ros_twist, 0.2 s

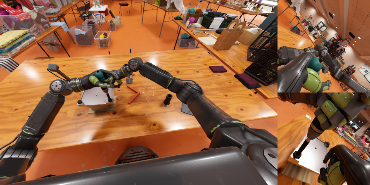R 511 101 165, 4 25 -97, 16 95 25, 5, tips 18 33 107, 18 62 108, 7 43 74, -10 40 66, -21 39 59. L 396 62 324, -50 -86 -1, -86 50 -3, 21, tips 15 -22 125, 15 -71 125, 6 -44 75, -10 -37 71, -22 -33 68. Base. Head -8 52. Camera 98 -9 611, 61 -8 -79, -14 -99 0

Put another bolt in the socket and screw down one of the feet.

right_twist: {linear: {x: 0.000, y: 0.000, z: 0.000}, angular: {x: 0.00, y: 0.00, z: 0.00}}
right_gripper: {position: 0.005}
right_thumb: {thumb_x: 0.000, thumb_y: 0.000, thumb_z: 0.000}
right_index: {index_x: 0.000, index_y: 0.000, index_z: 0.000}
right_middle: {middle_x: 0.000, middle_y: 0.000, middle_z: 0.000}
right_ring: {ring_x: 0.000, ring_y: 0.000, ring_z: 0.000}
right_little: {little_x: 0.000, little_y: 0.000, little_z: 0.000}
left_twist: {linear: {x: 0.008, y: 0.000, z: -0.004}, angular: {x: 0.00, y: 0.00, z: 0.00}}
left_gripper: {position: 0.020}
left_thumb: {thumb_x: 0.000, thumb_y: 0.000, thumb_z: 0.000}
left_index: {index_x: 0.000, index_y: 0.000, index_z: 0.000}
left_middle: {middle_x: 0.000, middle_y: 0.000, middle_z: 0.000}
left_ring: {ring_x: 0.000, ring_y: 0.000, ring_z: 0.000}
left_little: {little_x: 0.000, little_y: 0.000, little_z: 0.000}
cmd_vel: {linear: {x: 0.000, y: 0.000}, angular: {z: 0.00}}
head: {pan: 0.00, tilt: 0.00}
